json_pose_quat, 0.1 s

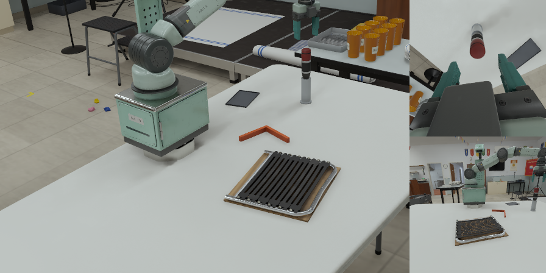R 198 598 291, 0 0 -100, -42 -91 0, 70. Camera 1361 -1194 1006, -62 63 -47, 74 67 -8
{"arm": {"position": [0.198, 0.598, 0.291], "rotation": [0.001, 0.977, -0.214, 0.002], "gripper": 0.070}}

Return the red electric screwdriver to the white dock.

{"done": true}
